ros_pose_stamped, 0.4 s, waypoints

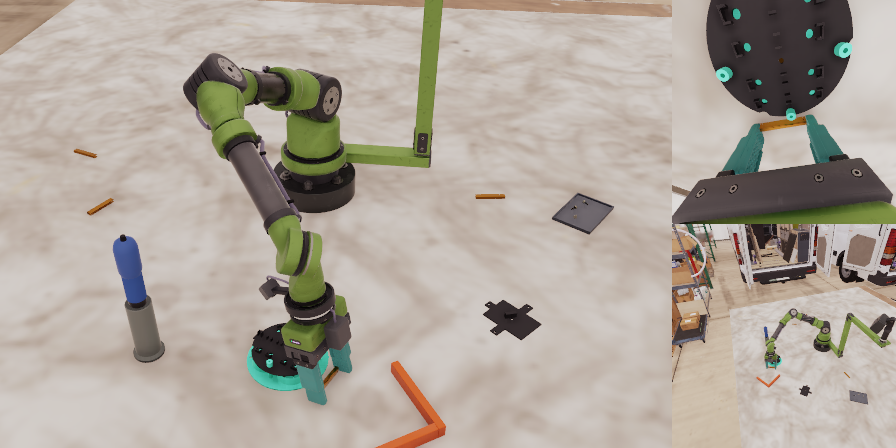R 518 106 18, 9 19 -98, -91 41 0, 60. Camera 1184 208 787, -80 -11 -59, -13 99 0
pose: {position: {x: 0.5179, y: 0.1056, z: 0.0180}, orientation: {x: -0.541, y: 0.834, z: 0.056, w: 0.090}}
gripper: {position: 0.0595}

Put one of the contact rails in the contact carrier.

pose: {position: {x: 0.5179, y: 0.1058, z: 0.0153}, orientation: {x: -0.541, y: 0.834, z: 0.055, w: 0.090}}
gripper: {position: 0.0495}
